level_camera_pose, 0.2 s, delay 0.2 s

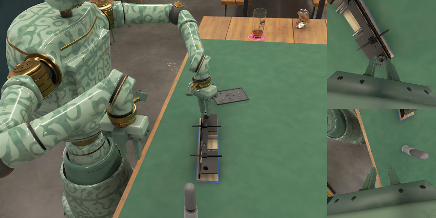R -138 595 572, 0 100 0, 96 0 -27, 31. L 104 789 969, 10 99 -11, -61 15 78, 27. Base. Camera 856, -5 62 78, 100 9 0
R465649393500600500596500473031 L526697492510599489439515578027 B500500500

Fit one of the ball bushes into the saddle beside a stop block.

L527698491501600501438500578000
